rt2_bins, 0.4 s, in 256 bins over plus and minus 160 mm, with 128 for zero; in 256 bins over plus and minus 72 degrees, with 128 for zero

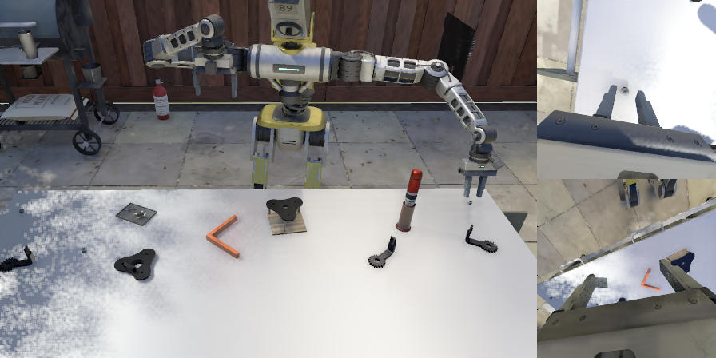R 344 -212 1123, 1 0 -100, 0 100 0, 110. L 327 680 805, 25 4 -97, 18 -98 0, 34. Base. Camera 1587 153 1685, -81 -12 -58, -16 99 1

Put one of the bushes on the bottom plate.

0 128 128 128 128 128 128 0 129 132 109 128 128 128 176 128 128 128
